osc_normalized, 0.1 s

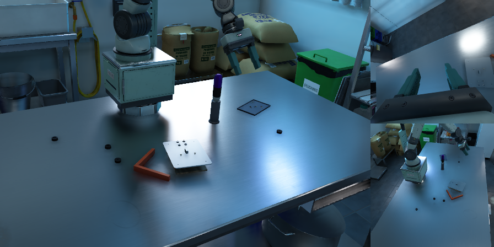R 523 155 339, 59 11 -80, -11 -97 -21, 62. Camera 1450 -645 749, -75 47 -46, 50 86 6

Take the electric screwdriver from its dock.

[-0.121, 0.046, -0.049, 0.020, 0.086, -0.064, -0.33]
